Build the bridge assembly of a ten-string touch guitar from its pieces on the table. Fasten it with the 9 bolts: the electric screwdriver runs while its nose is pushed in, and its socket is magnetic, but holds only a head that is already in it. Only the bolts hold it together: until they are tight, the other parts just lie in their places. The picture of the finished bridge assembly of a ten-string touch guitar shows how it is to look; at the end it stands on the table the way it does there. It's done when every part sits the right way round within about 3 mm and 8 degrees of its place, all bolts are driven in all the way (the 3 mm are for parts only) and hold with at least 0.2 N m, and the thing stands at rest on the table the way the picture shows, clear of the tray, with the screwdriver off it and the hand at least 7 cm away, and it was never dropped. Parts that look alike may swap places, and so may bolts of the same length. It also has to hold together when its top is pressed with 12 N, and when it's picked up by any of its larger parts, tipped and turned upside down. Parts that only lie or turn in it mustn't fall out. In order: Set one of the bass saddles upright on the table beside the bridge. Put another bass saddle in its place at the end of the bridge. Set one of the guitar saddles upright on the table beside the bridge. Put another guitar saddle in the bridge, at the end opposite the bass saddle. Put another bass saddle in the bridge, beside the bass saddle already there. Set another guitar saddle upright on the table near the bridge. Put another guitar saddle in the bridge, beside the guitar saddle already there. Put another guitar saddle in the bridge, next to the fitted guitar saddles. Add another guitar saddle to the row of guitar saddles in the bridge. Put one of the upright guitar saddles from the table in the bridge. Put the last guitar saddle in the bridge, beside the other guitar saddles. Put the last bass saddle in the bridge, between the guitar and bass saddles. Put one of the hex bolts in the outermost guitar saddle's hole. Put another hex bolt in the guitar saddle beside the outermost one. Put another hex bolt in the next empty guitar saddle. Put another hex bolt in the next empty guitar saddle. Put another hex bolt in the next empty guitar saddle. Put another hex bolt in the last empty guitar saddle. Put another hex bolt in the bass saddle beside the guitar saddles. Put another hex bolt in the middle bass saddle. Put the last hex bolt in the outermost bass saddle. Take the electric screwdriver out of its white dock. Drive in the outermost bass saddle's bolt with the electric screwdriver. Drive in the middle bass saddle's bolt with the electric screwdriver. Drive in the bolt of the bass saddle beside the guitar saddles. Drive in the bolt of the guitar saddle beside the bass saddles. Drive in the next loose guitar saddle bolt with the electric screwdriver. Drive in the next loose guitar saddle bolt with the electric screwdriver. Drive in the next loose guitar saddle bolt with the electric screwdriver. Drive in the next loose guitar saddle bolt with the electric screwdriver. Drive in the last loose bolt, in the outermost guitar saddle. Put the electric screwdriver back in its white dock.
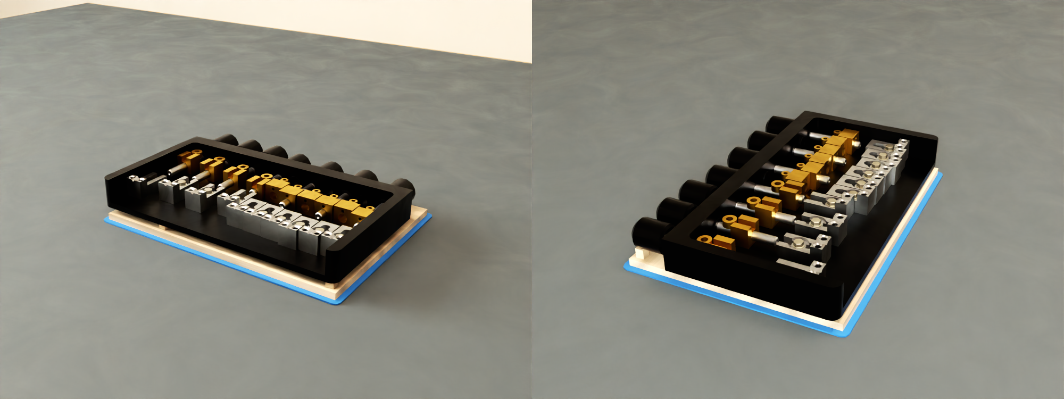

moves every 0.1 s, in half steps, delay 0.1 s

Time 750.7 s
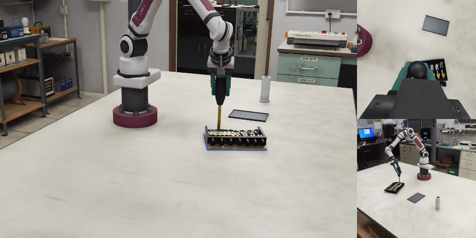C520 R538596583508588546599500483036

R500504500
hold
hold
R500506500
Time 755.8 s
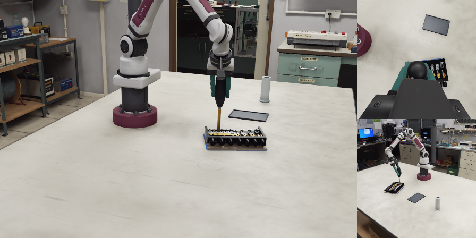C520 R538598582508588546599500483036

hold
hold
hold
hold
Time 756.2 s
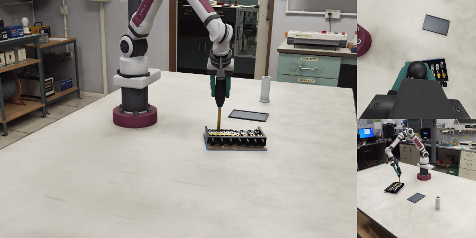C520 R538598582508588546599500483036

hold
hold
hold
hold
hold
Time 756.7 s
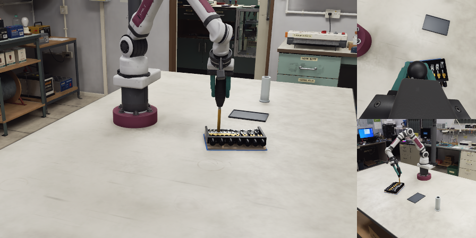C520 R538598582508588546599500483036

R500496500
R499486502
R499482502
R500478500
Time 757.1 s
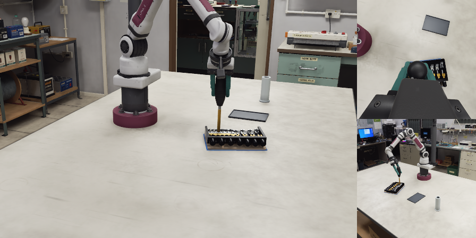C520 R538597583508588546599500483036

R498484499
R494492500
R490498499
R486500498
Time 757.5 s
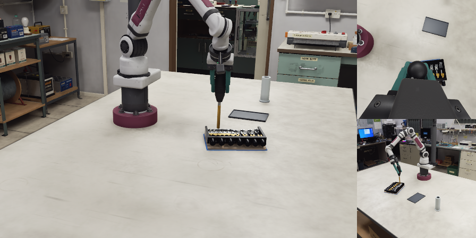C520 R538594583508588546599500483036

R486500498
R488498498
hold
R498498499
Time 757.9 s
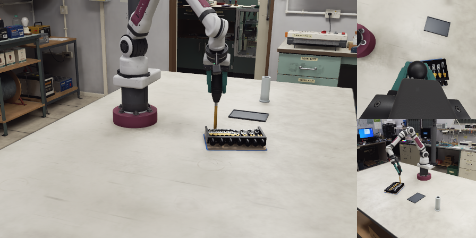C520 R535594582508588546599500483036

hold
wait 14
R500502500
R500504500
R500504500
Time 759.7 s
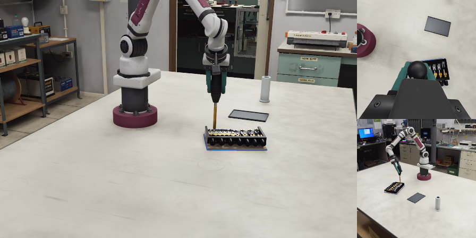C520 R535595582508588546599500483036

R500504500
R500504500
R500504500
R500506500
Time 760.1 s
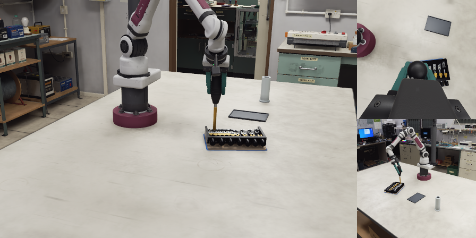C520 R535595582508588546599500483036

hold
hold
hold
hold
hold
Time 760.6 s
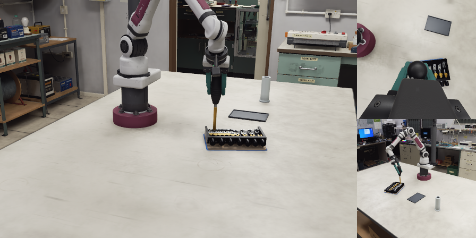C520 R535596582508588546599500483036

hold
hold
hold
hold
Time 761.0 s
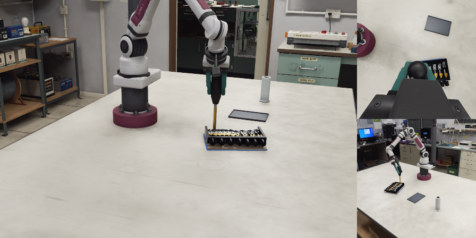C520 R535596582508588546599500483036

hold
hold
R500506500
hold
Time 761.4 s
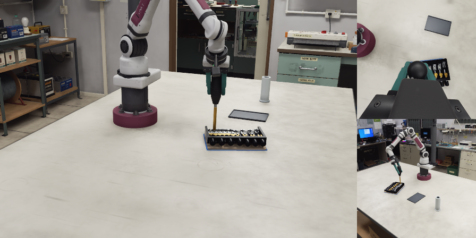C520 R535596582508588546599500483036

hold
R500506500
hold
hold
